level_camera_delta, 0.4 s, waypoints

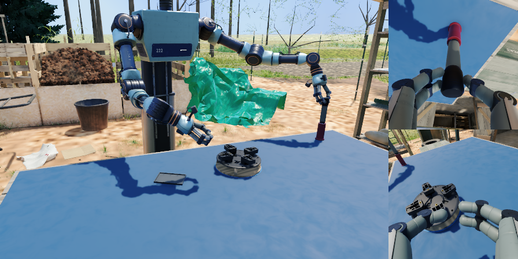R 67 365 983, 87 50 1, -5 11 -99, 16, tips 0 -17 129, 12 16 131, -12 16 131. L 702 312 1416, 23 88 -41, 86 2 52, 29, tips 0 24 145, 12 -22 146, -12 -22 146. Base. Camera 1289, 0 32 95, 100 0 0

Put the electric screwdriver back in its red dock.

R500500500500500500501t500500500i500500500m500500500 L500499500500500500526t500517500i500483500m500483500 B500500500
